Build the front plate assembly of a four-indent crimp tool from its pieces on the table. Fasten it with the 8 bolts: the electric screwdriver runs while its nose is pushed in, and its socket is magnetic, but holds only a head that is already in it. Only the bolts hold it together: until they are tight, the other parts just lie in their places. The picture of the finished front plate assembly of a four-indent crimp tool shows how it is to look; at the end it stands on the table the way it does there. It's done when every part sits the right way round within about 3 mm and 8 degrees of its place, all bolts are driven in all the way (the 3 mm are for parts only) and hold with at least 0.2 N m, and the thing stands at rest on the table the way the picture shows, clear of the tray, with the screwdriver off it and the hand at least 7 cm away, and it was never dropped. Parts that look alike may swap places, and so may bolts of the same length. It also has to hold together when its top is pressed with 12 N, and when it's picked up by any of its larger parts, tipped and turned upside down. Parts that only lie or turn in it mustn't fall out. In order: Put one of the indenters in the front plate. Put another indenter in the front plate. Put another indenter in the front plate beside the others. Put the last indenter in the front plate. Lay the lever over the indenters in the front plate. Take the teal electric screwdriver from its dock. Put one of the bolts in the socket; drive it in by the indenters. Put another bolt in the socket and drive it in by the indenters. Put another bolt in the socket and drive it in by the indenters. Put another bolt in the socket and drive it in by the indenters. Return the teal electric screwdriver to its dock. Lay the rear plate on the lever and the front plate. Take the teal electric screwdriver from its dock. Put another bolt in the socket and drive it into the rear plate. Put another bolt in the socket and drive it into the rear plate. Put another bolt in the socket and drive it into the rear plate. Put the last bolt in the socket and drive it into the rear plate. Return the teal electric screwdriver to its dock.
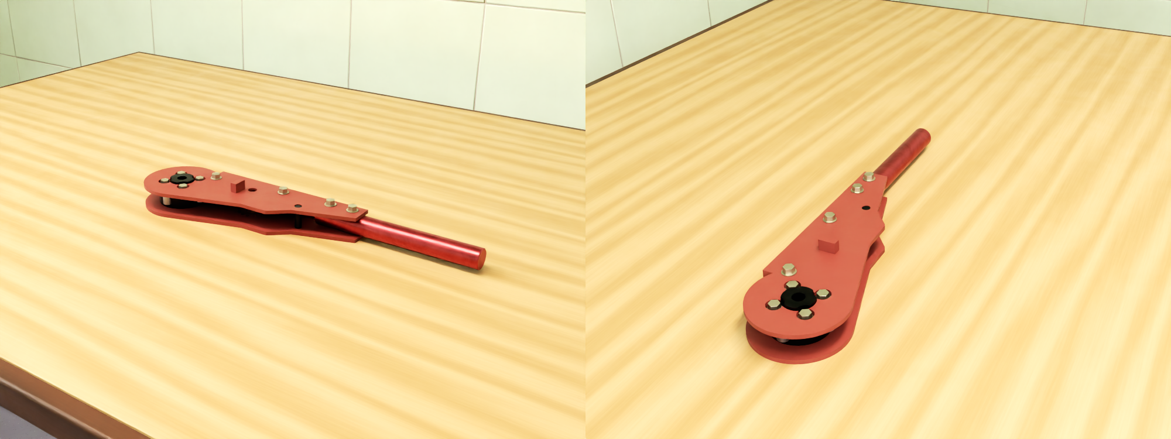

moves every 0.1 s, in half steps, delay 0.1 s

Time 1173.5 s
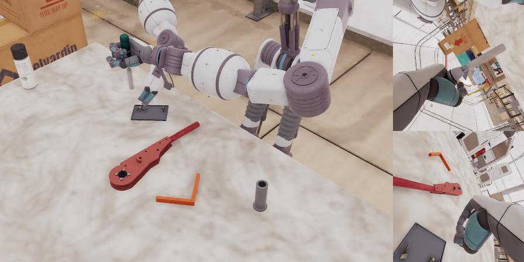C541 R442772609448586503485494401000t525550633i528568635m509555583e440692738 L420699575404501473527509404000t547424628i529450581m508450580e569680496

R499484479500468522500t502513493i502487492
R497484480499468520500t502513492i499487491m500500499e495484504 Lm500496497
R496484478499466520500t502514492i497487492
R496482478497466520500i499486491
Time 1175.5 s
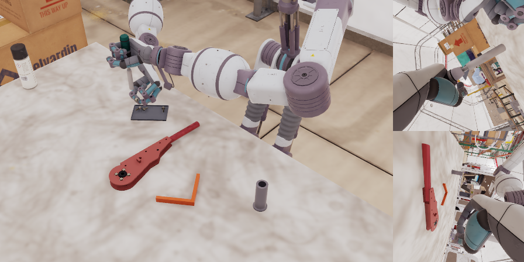C541 R438756586445539426578492438000t524550633i527568635m509555579e452699749 L420699575404501473527509404000t547424628i530450581m507450580e569680496

R494494496496494506500e555570509
R495500498495494504500
R495496498495494504500i504483489 Li501492492
R497496497497494503500
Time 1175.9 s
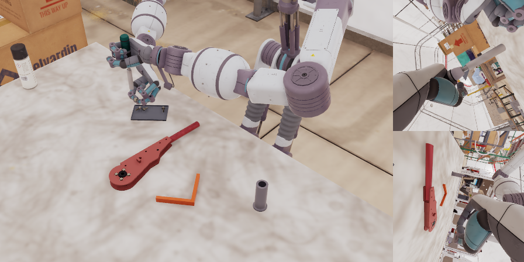C541 R437755586448535422581493442000t524550633i528567635m509555579e462712751 L420699575404501473527509404000t547424628i530450581m508450580e569680496

R495494491496490506500t505518489 L500502500
R492492486491480510500 L498510501
R493488481487474511500 L496520501
R494488483487476511500 L498532501
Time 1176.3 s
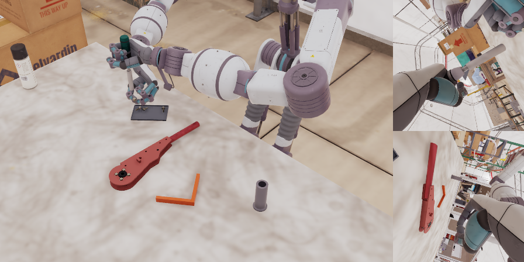C541 R437754584454529416587495451000t524550633i528567635m509555579e467719749 L420700575404501473527509404000t547424628i530450581m508450580e569680496

R493488488490484508500 L500536500
R497494493495492504500 L500534500
L500518500i500492493
hold
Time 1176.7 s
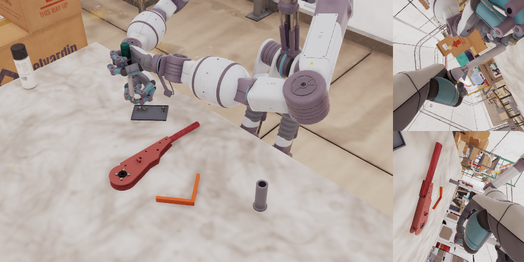C541 R436752581462522410592496460000t524550633i528567635m509555579e472728744 L419707575404501473527509404000t547424628i530450581m508450580e570689498

hold
Li501491492
L500502500
Li501492493m500497497
hold
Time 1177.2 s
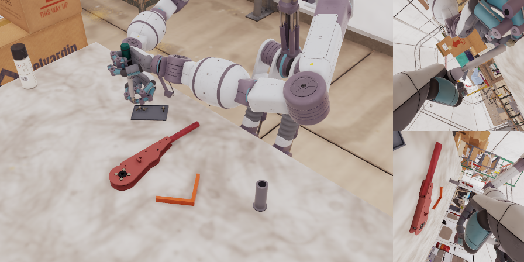C541 R436752581462522410592496460000t524550633i528567635m509555579e472728744 L419707575404501473527509404000t547424628i529450581m508450580e570689498

Li502492493
hold
hold
hold
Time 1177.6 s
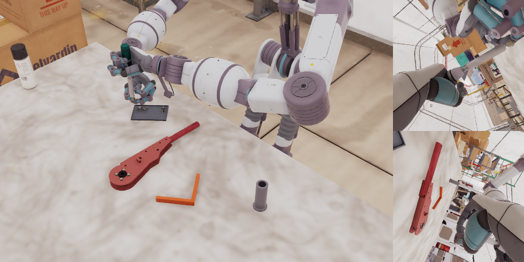C541 R436752581462522410592496460000t524550633i528567635m509555579e472728744 L419708575404501473527509404000t547424628i530450581m508450580e570689499

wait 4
Rt506518489
hold
hold
Rt505518489
hold
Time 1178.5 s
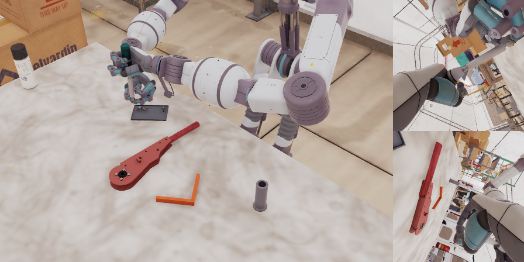C541 R436752581462522410592496460000t525549633i528567635m509555579e472728744 L419708575404501473527509404000t547424628i530450581m508450580e570689499

hold
hold
Li501492493
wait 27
Lm500496498
hold
hold
hold
Lm500497497
hold
hold
hold
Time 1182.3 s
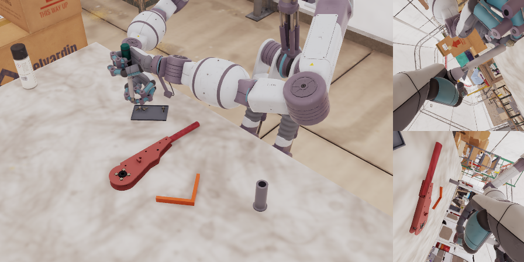C541 R436752581462522410592496460000t525549633i528567635m509555579e472728744 L419708575404501473527509404000t547424628i530450581m507450580e570689499

hold
hold
hold
hold
hold
hold
Rt504518489
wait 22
L502500499m501498497
L504502499
L504504499
L504506499m500497497
hold
L500504500
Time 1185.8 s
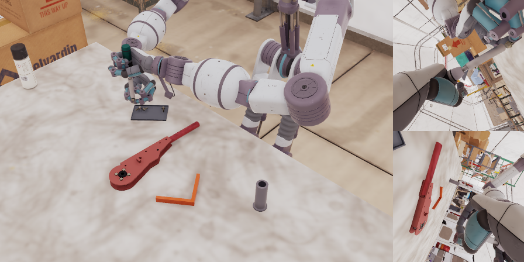C541 R436752581462522410592496460000t525549633i528567635m509555579e472728744 L420709574404501473527509404000t547424628i530450581m508450580e571690499

hold
L500504500
L500502500i500492492
L500504500e500500500
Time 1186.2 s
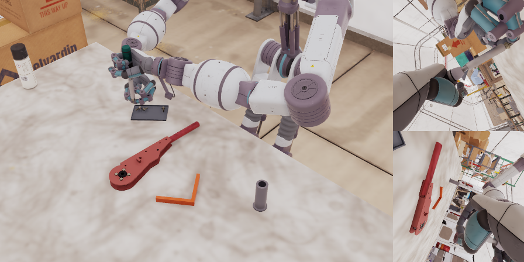C541 R436752581462522410592496460000t525549633i528567635m509555579e472728744 L420709574404501473527509404000t547424628i530450581m508450580e571691499

L500502500e500500500
L500502500e500500500
L500502500500500500500i501492493e500498500
Lm500496497
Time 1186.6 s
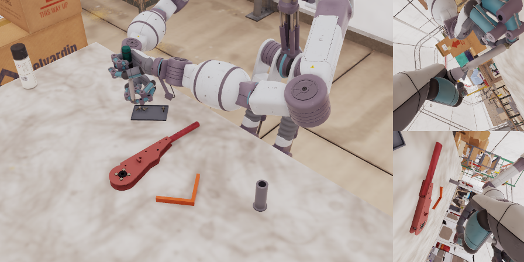C541 R436752581462522410592496460000t525549633i528567635m509555579e472728744 L420710574404501473527509404000t547424628i529450581m508450580e571691499

hold
hold
Li502492493
hold
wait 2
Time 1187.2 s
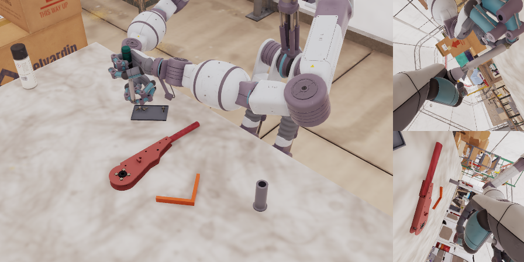C541 R436752581462522410592496460000t525549633i528567635m509555579e472728744 L420710574404501473527509404000t547424628i530450581m508450580e571691499

hold
hold
hold
hold
Lm500497498
hold
hold
hold
hold
hold
hold
Lm500497497
Li501492493
hold
hold
hold
hold
hold
Rt503518489
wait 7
L500498500
L502496499
L502492499
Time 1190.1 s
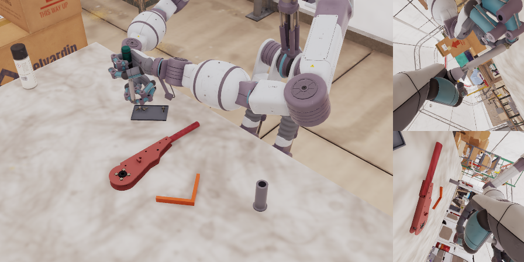C541 R436752581462522410592496460000t525549633i528567635m509555579e472728744 L420710574404501473527509404000t547424628i530450581m507450580e571691499

L502490499500500500500
L500490500
hold
hold
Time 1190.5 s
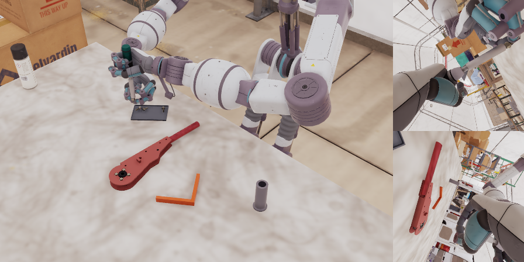C541 R436751581462522410592496460000t525549633i528567635m509555579e472728744 L420708574404501473527509404000t547424628i530450581m507450580e571690499

L500498500
hold
hold
hold
Ri504483488
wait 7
Lm501497498
hold
hold
hold
hold
hold
hold
Lm500497497
hold
hold
hold
Lm499496497
hold
hold
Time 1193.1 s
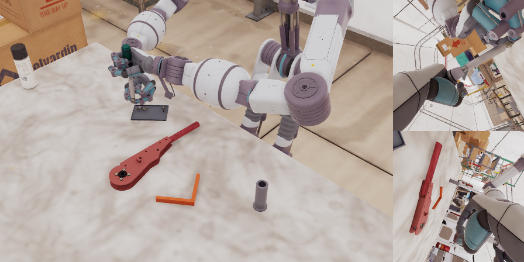C541 R436752581462522410592496460000t525549633i528567635m509555579e472728744 L420708574404501473527509404000t547424628i530450581m507450580e571690499

hold
hold
hold
hold
Lm501497497
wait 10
Lm500497498
hold
hold
hold
hold
hold
hold
hold
Lm499497497
hold
hold
hold
hold
Lm501497497
hold
hold
hold
hold
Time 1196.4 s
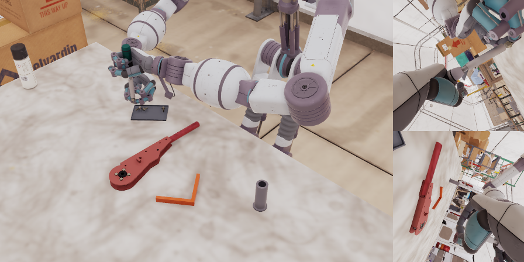C541 R436752581462522410592496460000t525549633i528567635m509555579e472728744 L420708574404501473527509404000t547424628i530450581m508450580e571690499

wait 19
Lm499496498
L500502500
L500504500
L499506498m500497497
L499504498
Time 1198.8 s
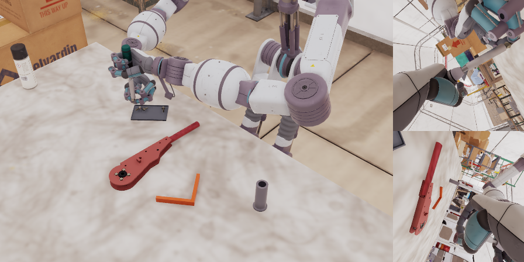C541 R436752581462522410592496460000t525549633i528567635m509555579e472728744 L420709574404501473527509404000t547424628i530450581m507450580e571691499

hold
L500502500m501497497
L501504502
L501506502
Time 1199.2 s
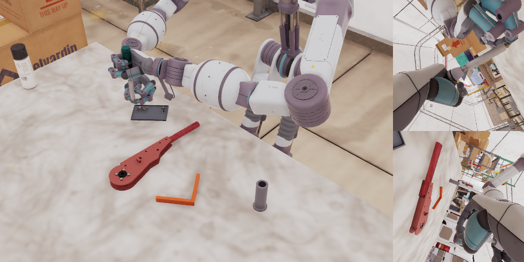C541 R436752581462522410592496460000t525549633i528567635m509555579e472728744 L420710574404501473527509404000t547424628i530450581m508450580e571691499

hold
hold
hold
hold
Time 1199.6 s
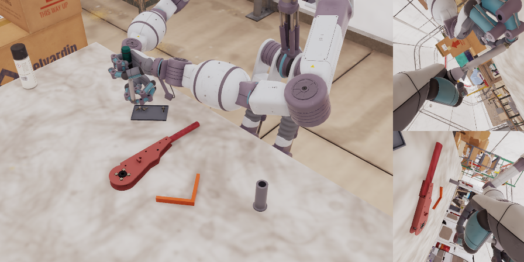C541 R436752581462522410592496460000t525549633i528567635m509555579e472728744 L420710574404501473527509404000t547424628i530450581m508450580e571691499

hold
hold
Rt502518489
Li502492493
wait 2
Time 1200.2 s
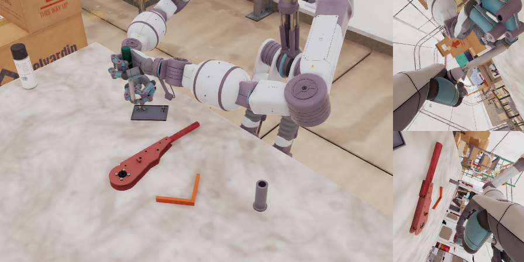C541 R436752581462522410592496460000t525549633i528567635m509555579e472728744 L420710574404502473527509404000t547424628i530450581m508450580e571691499

hold
hold
hold
Li501492493
hold
hold
hold
hold
Rt502518490
Lm499497497
hold
hold
hold
hold
Lm501497498
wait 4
Li501492493
hold
hold
hold
Lm500497497
L500504500e501512504
L500506500499500503500e504514505
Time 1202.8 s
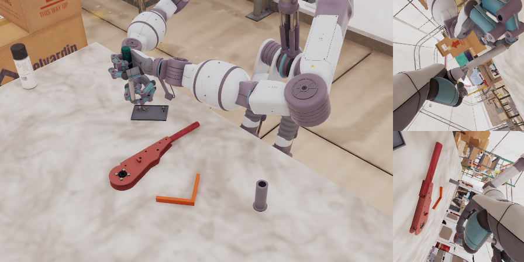C541 R436752581462522410592496460000t525550633i528567635m509555579e472728744 L420710574404502473527509404000t547424628i530450581m508450580e571691499

L501508502
hold
L503508501
hold
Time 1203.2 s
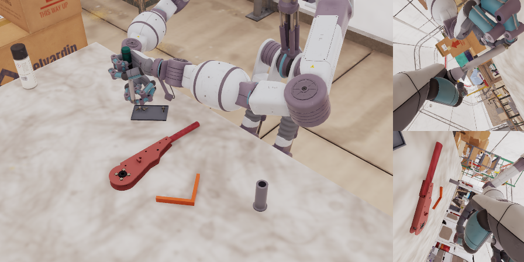C541 R436752581462522410592496460000t525550633i528567635m509555579e472728744 L420711574404501473527509404000t547424628i530450581m508450580e571691499

hold
L500506500
hold
hold
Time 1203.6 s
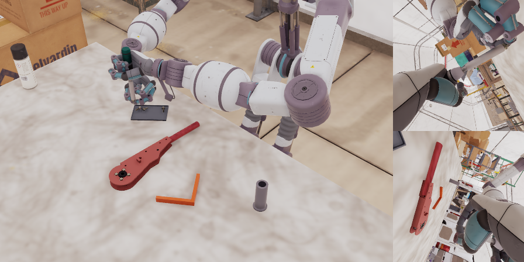C541 R436752581462522410592496460000t525550633i528567635m509555579e472728744 L420711574404501473527509404000t547424628i530450581m508450580e571692499

hold
L503502501
L503504501
hold
hold
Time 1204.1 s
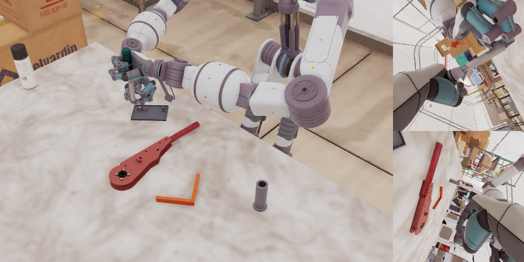C541 R436752581462522410592496460000t525550633i528567635m509555579e472728744 L420712574404501473527509404000t547424628i530450581m508450580e571693500

L501502502m500497498
L501504502
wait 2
L501504502
hold
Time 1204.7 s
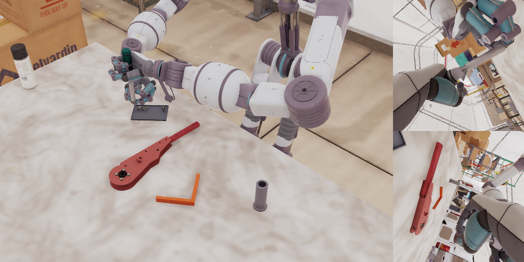C541 R436752581462522410592496460000t525550633i528567635m509555579e472728744 L420712574404501473527509404000t547424628i530450581m507450580e571693500

hold
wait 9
Li501491494
hold
hold
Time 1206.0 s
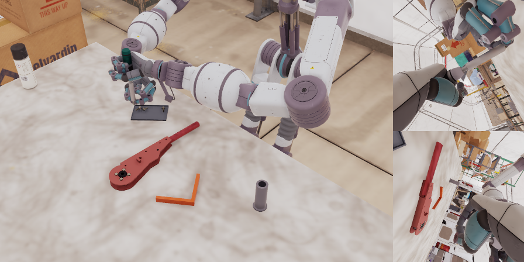C541 R436752581462522410592496460000t525550633i527567635m509555579e472728744 L420712574404501473527509404000t547424628i529450581m507450580e571693500

R500496500502498499500 Lt499496498
Lm501498497
hold
hold
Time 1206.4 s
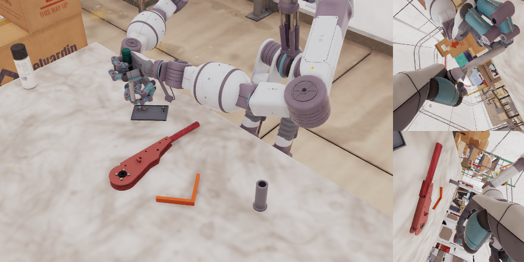C541 R436752581462523410592496460000t525550633i527568635m509555579e472728744 L420712574404501473527509404000t547423628i529450581m508450580e571693500

R500498500 Li502492493
hold
hold
hold
Lm500498497
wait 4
Li501492493m499497497
hold
hold
Lm500497498
hold
hold
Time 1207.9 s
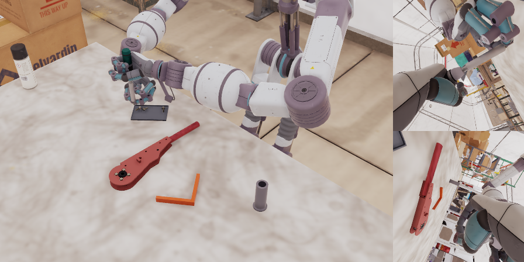C541 R436752581462523410592497461000t525550633i527568635m509555579e472728744 L420712574404501473527509404000t547423628i530450581m507450580e571693500

hold
hold
Lm501498497
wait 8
Rt501517489
hold
hold
hold
hold
Lm500497498
hold
hold
hold
hold
Ri504482487
hold
hold
hold
hold
Rt501513492i503486491 Lm500498497
R500498500t500505497i501495497
Rt500499500i501500500 L502500499
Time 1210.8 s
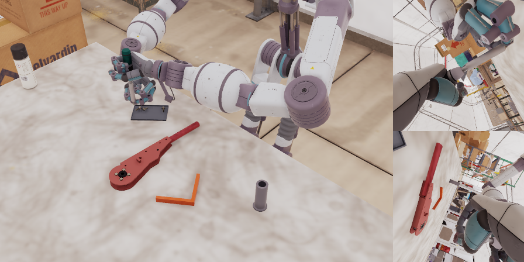C541 R436752581462523410592496461000t525549633i527567635m509555579e472728744 L420712574404501473527509404000t547423628i530450581m508450580e571693500

Ri500501500
Rt499499500
Rt499499500i499502500
Rt499497500i500503500
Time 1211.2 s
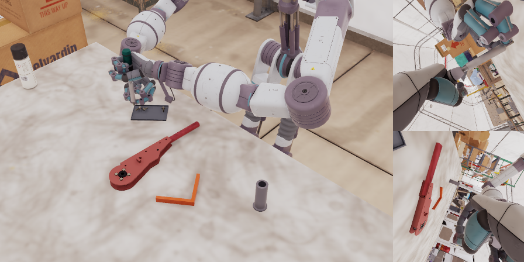C541 R436752581462523410592496461000t526548633i528569635m509555579e471728744 L420712574404501473527508404000t547423628i530450581m508450580e572694500

Rt499492500i499508500m500499504 Lm500498498
Rt498490500i499509499m500498508
Rt498491500i499508499m500499510
Rt499497500i499502500m500500508
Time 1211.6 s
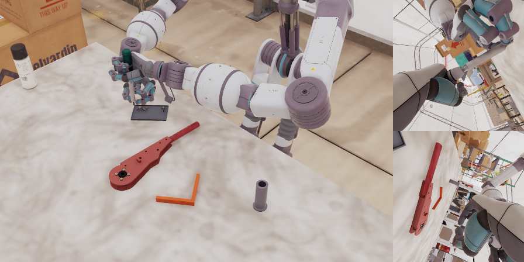C541 R436751581462523410592496461003t525541633i527576635m509554582e471728744 L420712574404500473527509404000t547423628i530450581m508450580e572694500

Rt500501500i500499501m500501506
hold
Rm500500502
Ri500499500m500500501
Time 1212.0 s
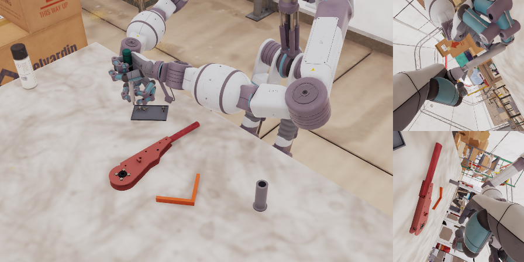C541 R436752581462523410592496461006t524539633i526577636m509554592e471728744 L420712574404500473527509404000t547423628i530450581m508450580e572695500

Rm500500501
Li501492492m500497498
hold
hold
hold
hold
hold
hold
hold
hold
hold
Li501492493
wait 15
Lm500498497
hold
hold
hold
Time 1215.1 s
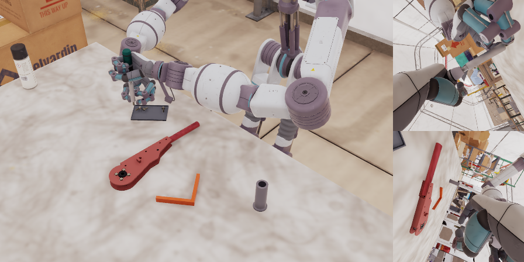C541 R436752581462523410592496461006t524539633i526577636m509554593e471728744 L420712574404500473527509404000t547423628i530450581m508450580e572695500

hold
hold
hold
Lm500497498
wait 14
Lm500497497
hold
hold
hold
hold
hold
hold
hold
R501500502 L500498500
R504498511 L500488500e495484493
R509496522 L502476499e492472490
R512498538505504496500 L500476489502498499500e498470488
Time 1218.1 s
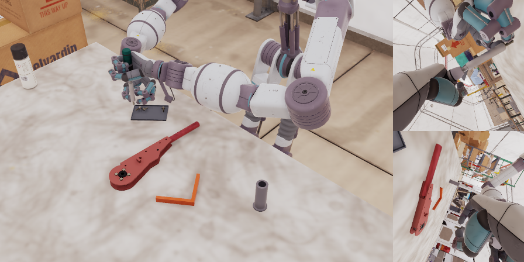C541 R437751583462523410592496461006t524539633i526577636m509554593e472727746 L420710574404500473527509404000t547423628i530450581m508450580e572693499

R513502551513508489500 L498484471499494498500
R510512550519510482500 L493512447499490498500
R502520540524512478500 L490536429499488498500
R498526533527514475500 L487558420501488497500e529548508
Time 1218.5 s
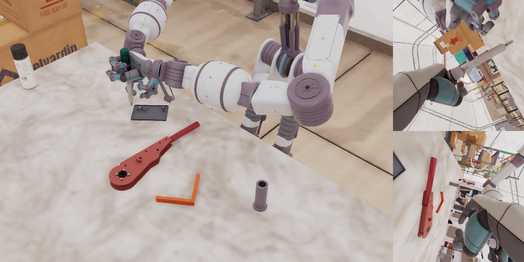C541 R439754593460538417588492454006t524539633i526577636m509554593e468713755 L419712565405500467533508406000t547423628i530450581m508450580e574693499

R495522532529514474500 L485552416502486499500e526546512
R498524533529514474500 L486554418501486497500
R497524537529514474500 L488556419499486498500e521544516
R498526539529514474500 L488558419499486498500m500497498e517544517
